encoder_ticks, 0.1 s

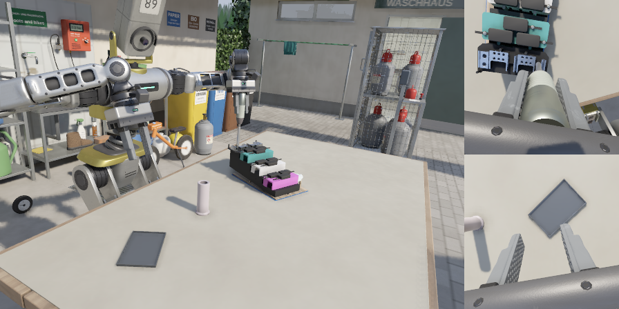R joints 91 78 -72 129 -93 92 50, 385 -301 255, 33 0 -94, 0 -100 0, 45. L joints 86 72 -58 124 -79 104 26, 357 277 284, 15 -9 -98, -47 -88 0, 34. Torso joints 374. Base. Camera 963 -850 526, -46 83 -32, 86 51 7
3087,2933,1227,3514,987,3096,2620,45,3026,2863,1384,3461,1150,3233,2341,34,374,0,0,2048

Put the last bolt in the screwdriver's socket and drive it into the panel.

3087,2934,1227,3514,988,3095,2620,46,3028,2862,1385,3460,1151,3235,2341,24,374,0,0,2048
